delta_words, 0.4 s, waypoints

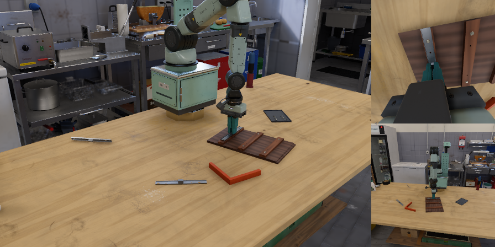R 200 610 1346, 0 100 0, 82 0 -57, 7. Camera 647, 0 40 92, 100 0 0

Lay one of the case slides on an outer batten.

R left 1 down 1 near 1 cw 3 close 7
